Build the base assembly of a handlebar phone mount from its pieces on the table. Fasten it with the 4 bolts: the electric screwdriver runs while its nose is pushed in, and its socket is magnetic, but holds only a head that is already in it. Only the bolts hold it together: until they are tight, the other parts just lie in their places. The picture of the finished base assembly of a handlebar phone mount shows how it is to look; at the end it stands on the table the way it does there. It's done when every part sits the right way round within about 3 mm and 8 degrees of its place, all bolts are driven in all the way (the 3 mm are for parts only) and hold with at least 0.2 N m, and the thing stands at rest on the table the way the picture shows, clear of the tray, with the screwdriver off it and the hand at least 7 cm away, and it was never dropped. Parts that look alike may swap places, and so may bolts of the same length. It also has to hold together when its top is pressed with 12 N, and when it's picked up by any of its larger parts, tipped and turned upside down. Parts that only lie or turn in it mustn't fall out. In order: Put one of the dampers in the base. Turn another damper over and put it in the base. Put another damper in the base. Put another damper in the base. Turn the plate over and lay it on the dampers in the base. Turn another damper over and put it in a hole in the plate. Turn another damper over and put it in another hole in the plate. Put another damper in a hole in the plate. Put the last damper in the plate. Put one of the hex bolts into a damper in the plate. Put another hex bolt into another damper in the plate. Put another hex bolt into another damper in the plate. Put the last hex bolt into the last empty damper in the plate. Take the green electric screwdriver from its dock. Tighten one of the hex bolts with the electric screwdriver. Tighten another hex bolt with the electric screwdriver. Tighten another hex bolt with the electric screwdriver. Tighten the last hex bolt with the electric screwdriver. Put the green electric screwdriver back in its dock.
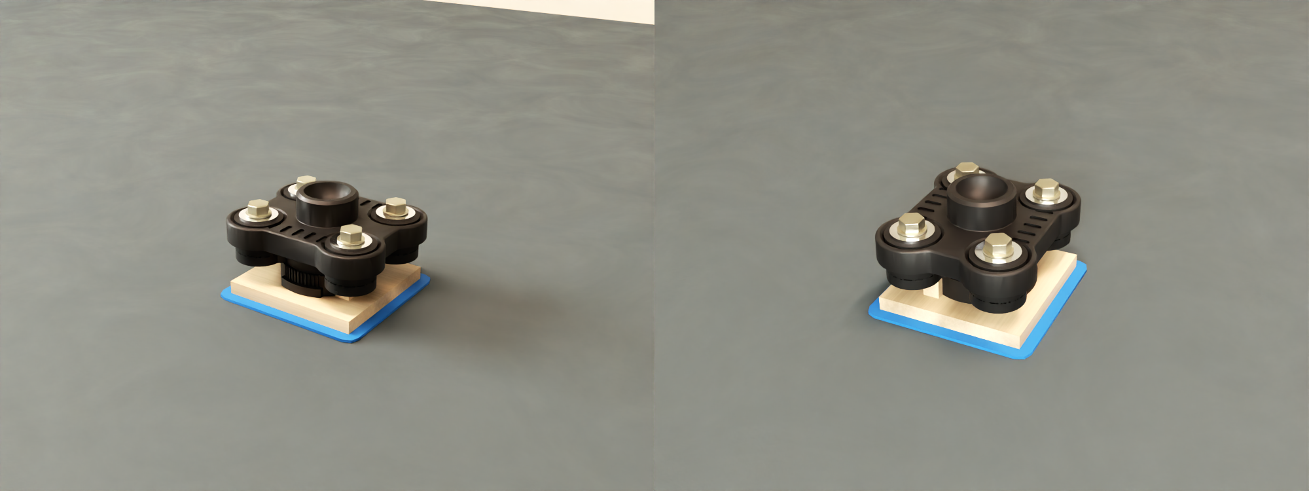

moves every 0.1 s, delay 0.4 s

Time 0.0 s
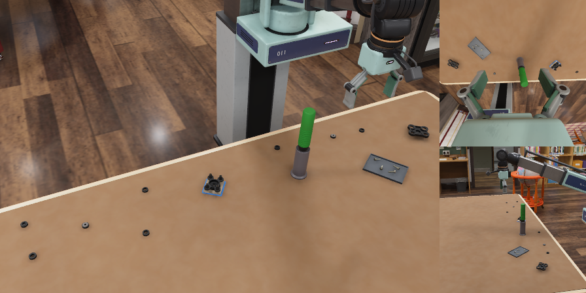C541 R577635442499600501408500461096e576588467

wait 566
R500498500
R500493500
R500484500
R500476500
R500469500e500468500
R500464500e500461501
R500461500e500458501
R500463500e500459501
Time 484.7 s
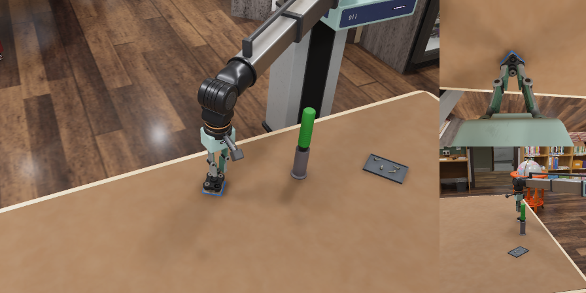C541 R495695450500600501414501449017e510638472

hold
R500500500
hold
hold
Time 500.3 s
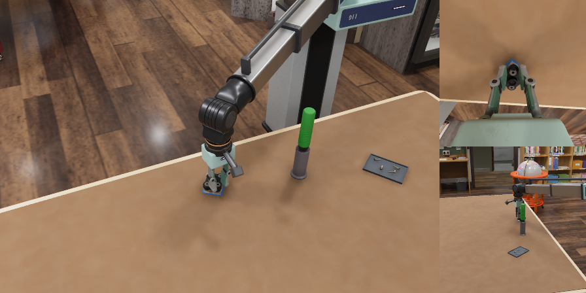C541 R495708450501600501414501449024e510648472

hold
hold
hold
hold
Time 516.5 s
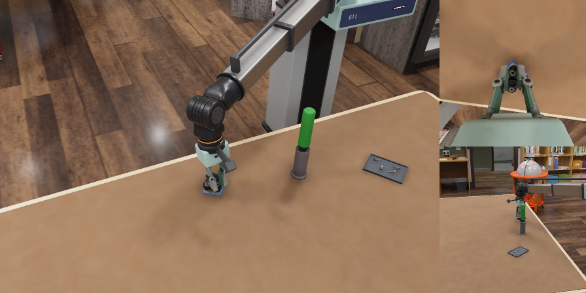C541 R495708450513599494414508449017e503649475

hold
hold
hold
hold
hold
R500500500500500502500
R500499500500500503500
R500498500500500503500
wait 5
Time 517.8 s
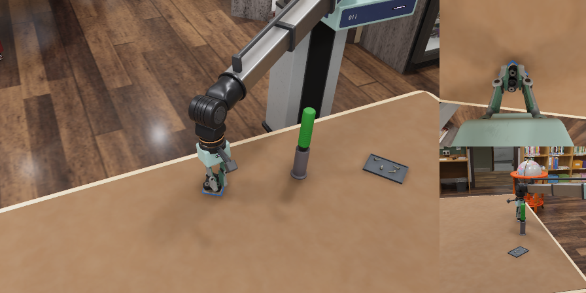C541 R495708450510599494414506449017e504649475

hold
hold
hold
R500500500500500500514
R500500500500500500507
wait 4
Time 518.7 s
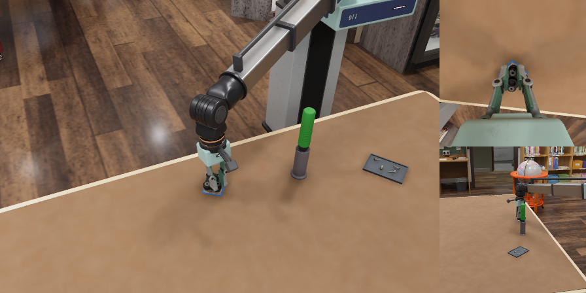C541 R495707450510599494414506449018e505648475

hold
hold
hold
hold
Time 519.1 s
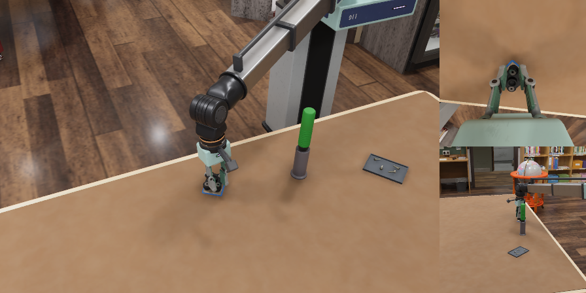C541 R495707450510599494414506449024e505648475

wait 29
R500501500501500502500
R501501500502500504500
R502502500504499506500
R501501501505500507500
R501501501505500506500
R501500500503500504500
R501500499
R501501500
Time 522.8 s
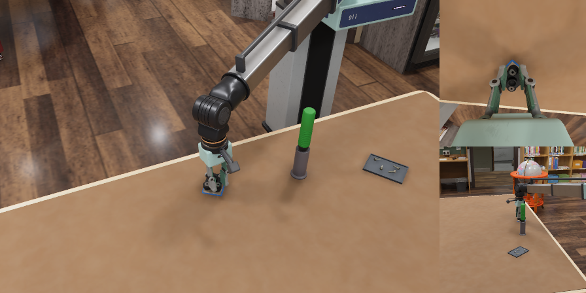C541 R495708450506600496414503449024e507648474

R500501500
R500501500500500500487
hold
R500500500
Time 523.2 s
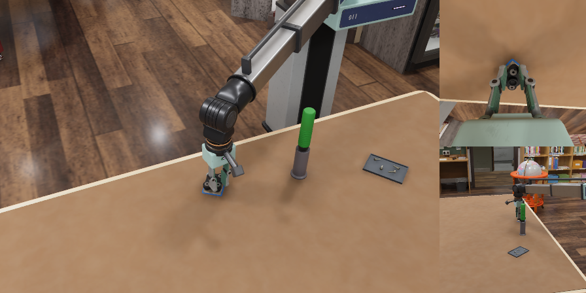C541 R495708450500600501414501449024e510648472

hold
hold
hold
hold
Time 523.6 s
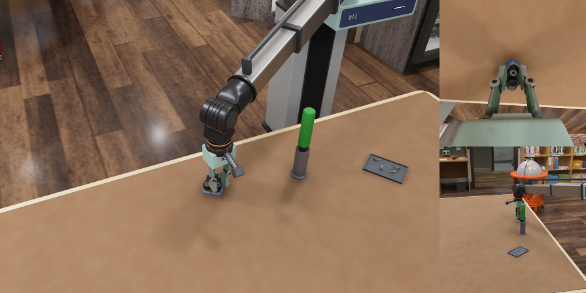C541 R495708450500600501414501449023e510649472

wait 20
R500500500500500498500
R499499500500500495500
R498499500499500492500
R498500500499500492500
R498501500499500493500
R499502500
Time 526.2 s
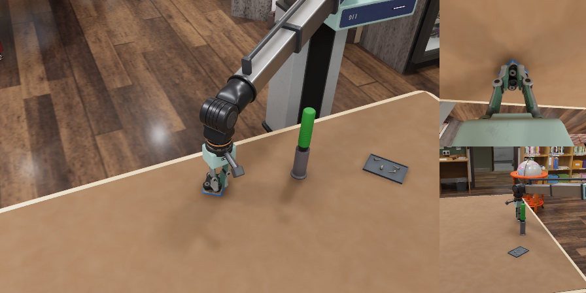C541 R495708450501600501414501449017e510649472

R499502500
hold
hold
R499502499
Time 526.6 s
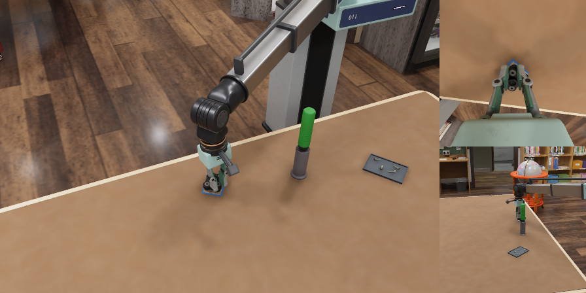C541 R495708450510600500414508449017e505649472

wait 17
R499500500499500502500
R499499500
hold
R500499500
hold
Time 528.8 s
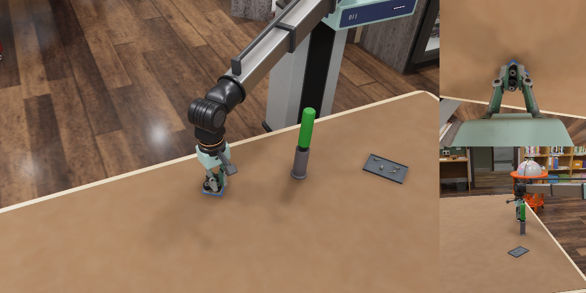C541 R495708450511599500415510449017e504649472

hold
hold
hold
hold
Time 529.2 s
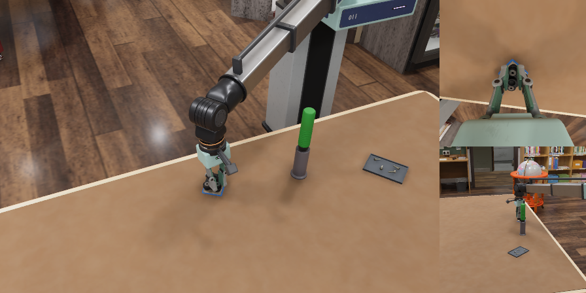C541 R494708450510600499414508449017e504649473

hold
hold
R500500500500500500514
R500500500500500500507
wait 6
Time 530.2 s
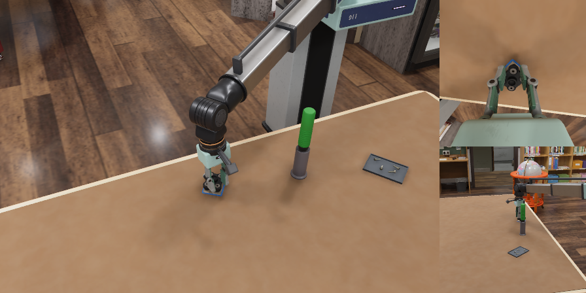C541 R494708450510600499414508449022e505649473

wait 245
R500499500
R500495500
R501489499
R508482497502498502500
R518479493503495503492
R534484488506491506500
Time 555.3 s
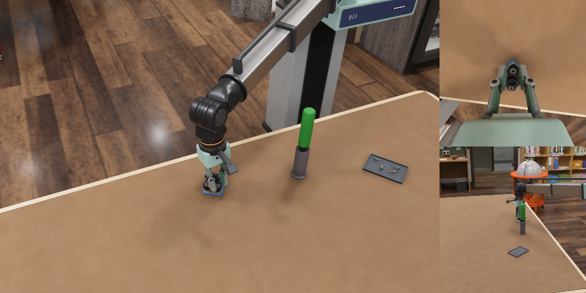C541 R494708450510600499414508449024e505649473

R547493483509488508500
R556501480511486511500
R559504479511485512500
R560504480510485512500
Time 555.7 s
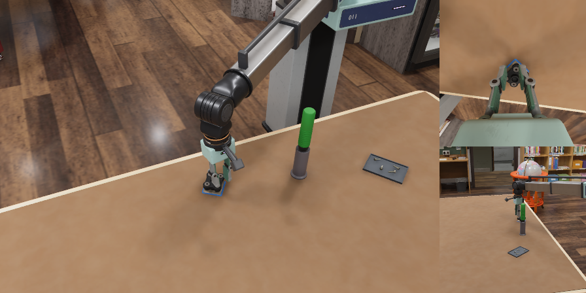C541 R498702449507600501416507446017e508644471

R560504481510485513500
R562504484509486513500
R563504489509486513500
R563504495508486513500
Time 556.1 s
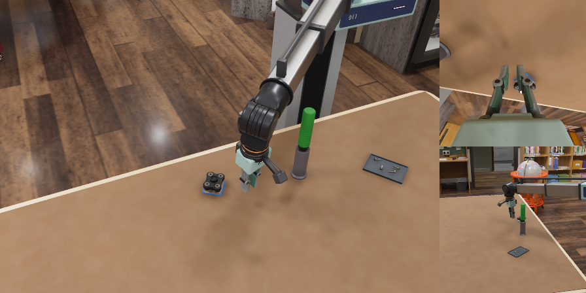C541 R518702441493599514426504433016e530643460

R562504500508486513500
R562504506507487513500
R562503511507488513500
R561503516506489512500
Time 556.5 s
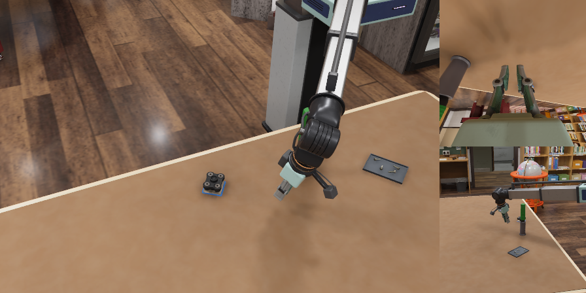C541 R540703436475594522438502422016e558646450

R559503521506489511500
R557504525505489511500
R557504528504490510500
R557504529504490510500
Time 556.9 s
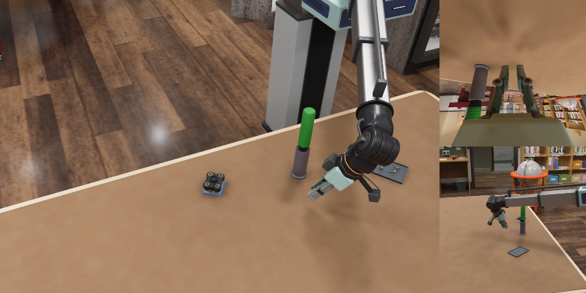C541 R562704438456586525451500413016e587651450

R557505529504491510500
R556505529504490510500
R555504529503490510500
R555505530503490510500
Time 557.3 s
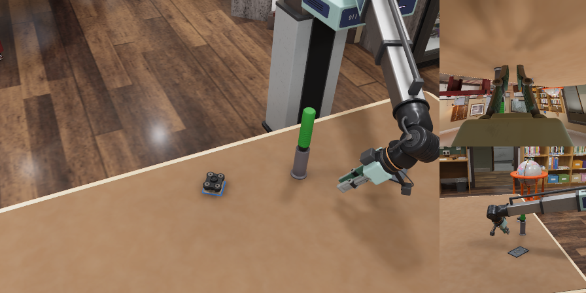C541 R583705446442578523463500407016e613656459

R555506529503491511500
R553505527502491510500
R549505525502492509500
R538503521501494507500
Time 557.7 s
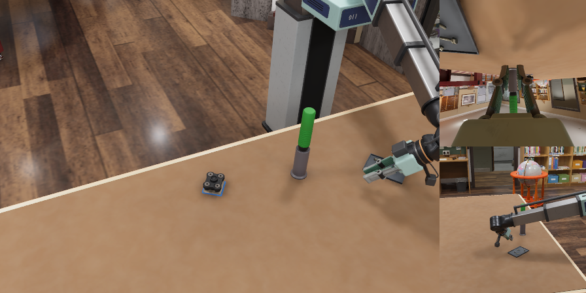C541 R603707457430569518475500403016e636661471

R526502515501496505500
R513501508
R505500503500499501500
hold
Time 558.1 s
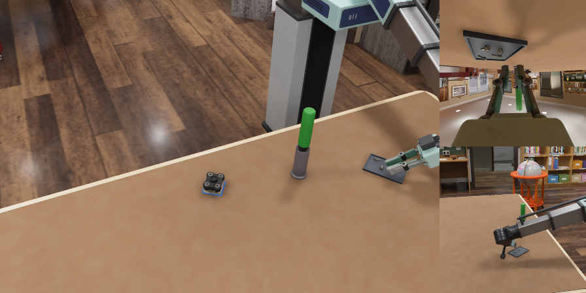C541 R622709466421560511486500401016e657667484

hold
hold
hold
hold
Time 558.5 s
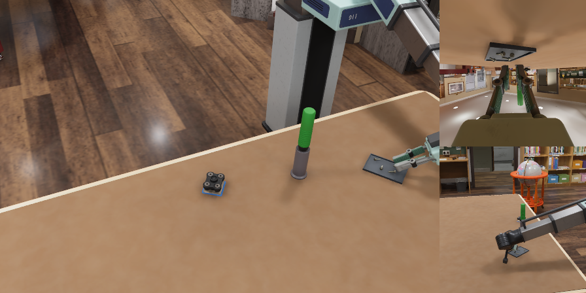C541 R627709469418557509488500401016e664669489

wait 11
R500503500
R500507501
R500510501
R500512500
R500512500
R500510500
R500507500
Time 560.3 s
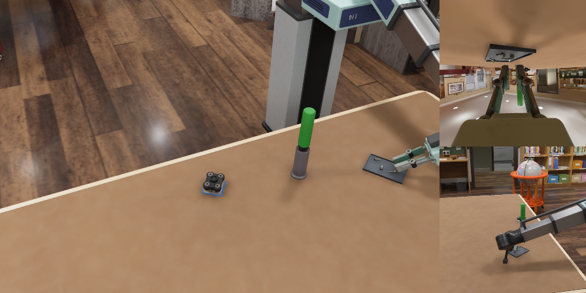C541 R627710469418557509488499401016e665670489

hold
R500501500
hold
hold
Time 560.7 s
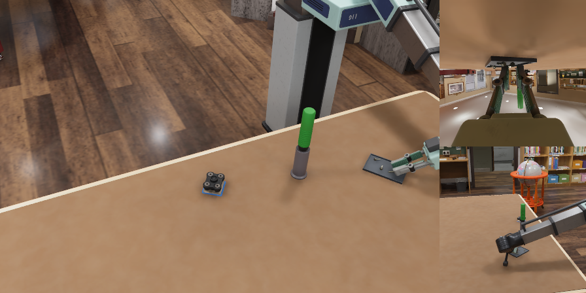C541 R627714469418557509488499401016e665674489

hold
hold
hold
hold
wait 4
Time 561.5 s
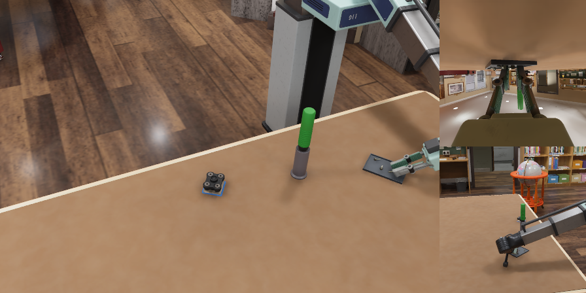C541 R627715469418557509488499401016e665674489

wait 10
R500500500500500500491
hold
hold
hold
hold
hold
R500500500500500500497
hold
R500496500
R500489500
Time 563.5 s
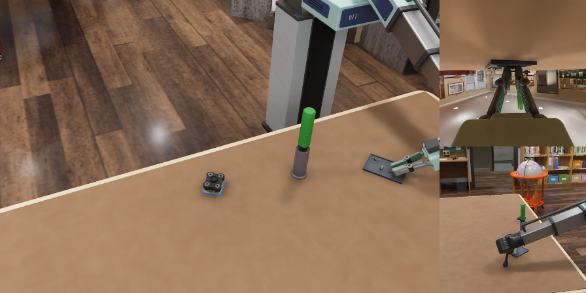C541 R627715469418557509488499401008e665674489

R499478500
R496466499500500499500
R485463494500503497500
R467470487499508492500
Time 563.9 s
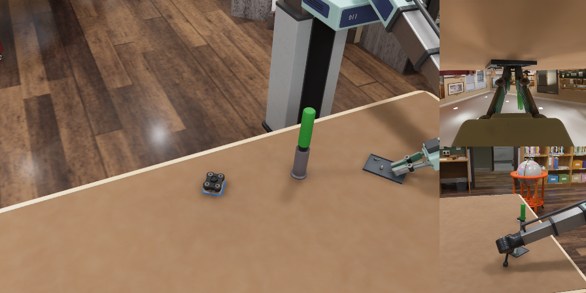C541 R627715469418557509488499401008e665674489

R452483480498512489500
R444492477497514486500
R441496477496514486500
R439498478496514485500
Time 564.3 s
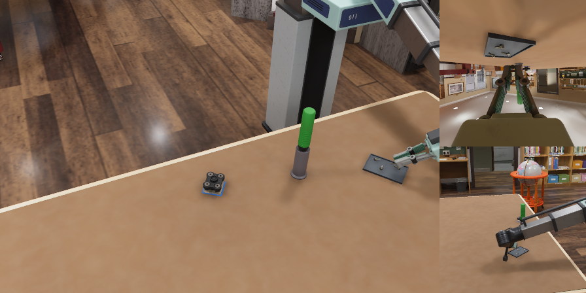C541 R625705468419558510488500401008e663665488

R438499477495514486500
R438500476494514486500
R438499475493515486500
R439498476493515486500
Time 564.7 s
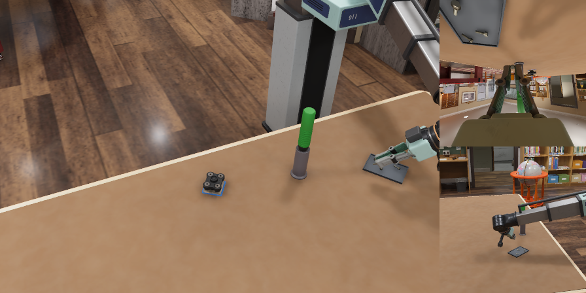C541 R607700461432570520472500404008e641655477

R439499478492515486500
R440500481491515487500
R440501485490516487500
R440501489490516487500
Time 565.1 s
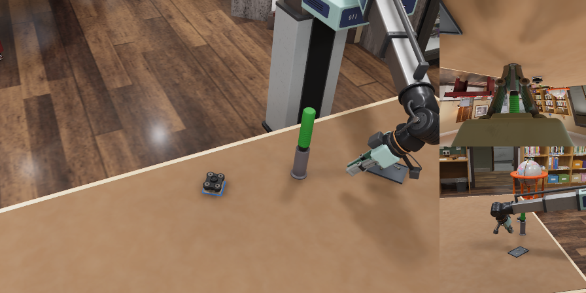C541 R584700453449582525456500410008e614649466

R441500494489516487500
R442499498488515488500
R443498503488515489500
R445498505487516489500
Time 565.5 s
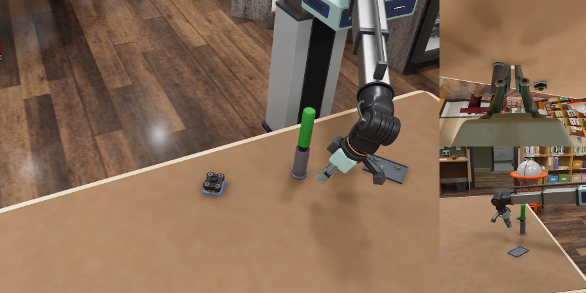C541 R563700446469592524439500420008e585645460

R447499508487516490500
R449500512486516490500
R451500516486516491500
R452501519485516492500
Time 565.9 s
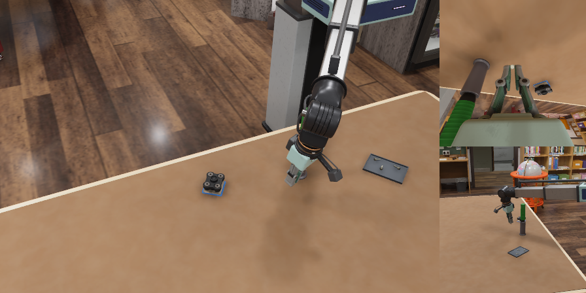C541 R541699445487598515425500433008e558642462

R453501521485516493500
R453500522485516493500
R453500522485516494500
R453501521484516495500
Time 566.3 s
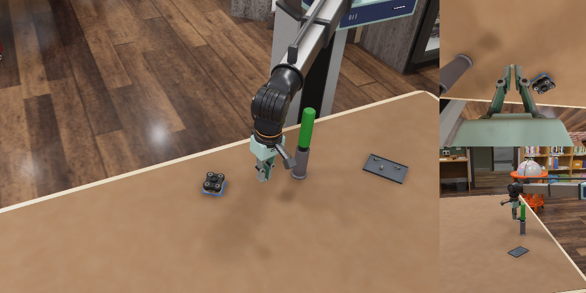C541 R523699449501600500414501449008e535641474

R455502521484516496500
R457503520484515497500
R466506517487512498500
R478511511492508499500
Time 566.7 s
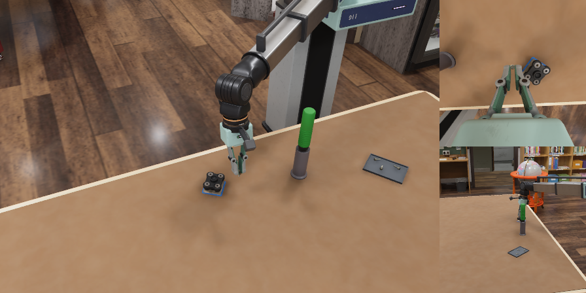C541 R506700458508598481406501467008e517642490

R490511505
hold
R499503501
R500501501500500500500
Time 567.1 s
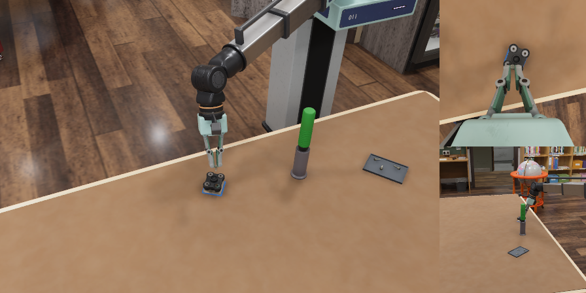C541 R491701465507592462401501484008e505646506

hold
hold
hold
hold
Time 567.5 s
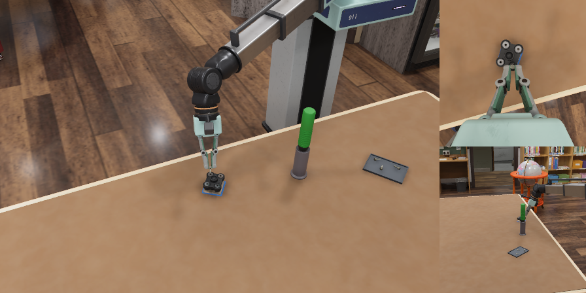C541 R488704467506591459401501488008e504649509

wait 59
R500502500499500499500
R500504500
R500506501498500499500
R500506501
R500505501
hold
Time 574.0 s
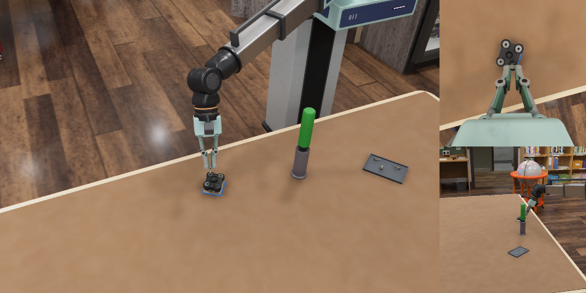C541 R488704467506591458401501488008e504649509

hold
hold
hold
hold
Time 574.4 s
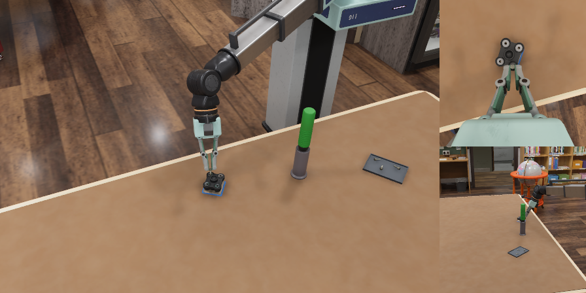C541 R488706467507590457401502488008e503651510

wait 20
R499500500
R499499500
hold
hold
R501502500
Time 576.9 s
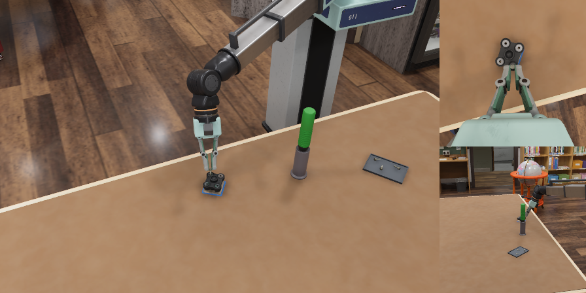C541 R488706467507590456401502488008e503652510

hold
R501503500
hold
hold
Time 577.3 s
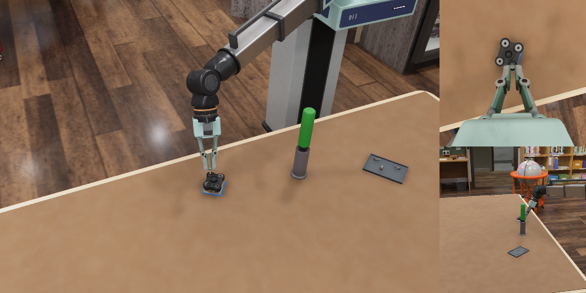C541 R488706467507590457401502488008e503651510

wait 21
R500501500
R500500500
R500499500
hold
R500500499
R500502499
hold
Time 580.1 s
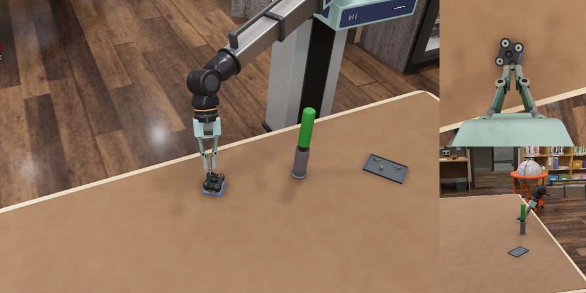C541 R488706467507590457401501488008e503651510

R500502500
hold
R499501500
R500500499
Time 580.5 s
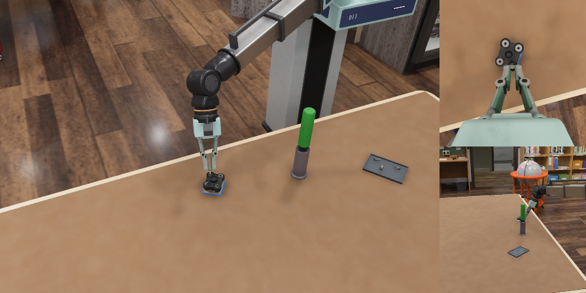C541 R488706467507590457401502488008e503651510

R501500499
R502500500
hold
R500500501
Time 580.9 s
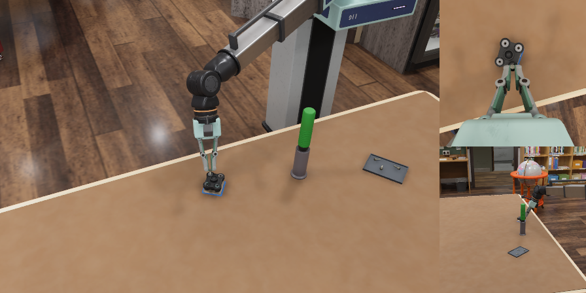C541 R488706467507590457401502488008e503652510

hold
hold
hold
hold
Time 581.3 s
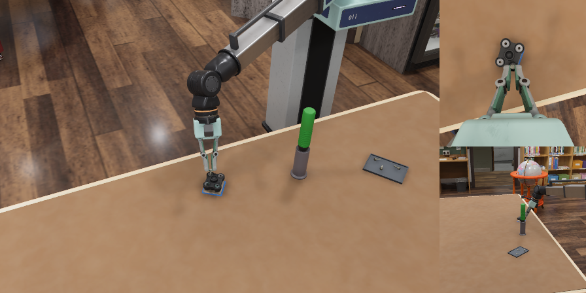C541 R489706467507590457401501488008e503652510

hold
hold
hold
hold
hold
